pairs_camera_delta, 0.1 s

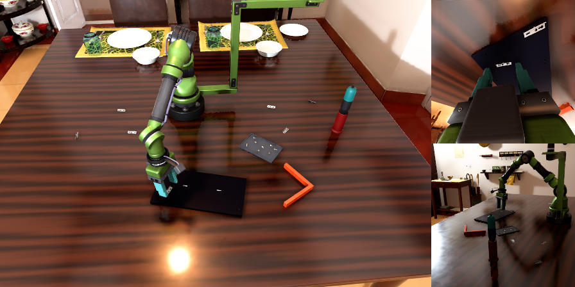R -160 144 1027, 11 75 66, 43 -63 65, 54. Camera 865, 0 -71 -70

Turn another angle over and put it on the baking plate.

position x=+1 y=+2 z=+2 rotation rx=+3.0 ry=-3.7 rz=+4.6
